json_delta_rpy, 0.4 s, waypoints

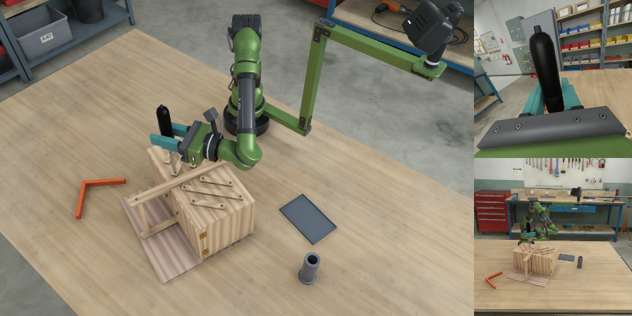R 428 66 1082, 35 -94 -1, -94 -35 -1, 34. Camera 813 622 1745, -50 -41 -76, -63 77 0

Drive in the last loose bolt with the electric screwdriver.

{"arm": {"position": {"x": 0.0, "y": 0.3, "z": 3.0}, "rotation": {"roll": -0.1, "pitch": 0.0, "yaw": 0.1}, "grip": 0.00}}
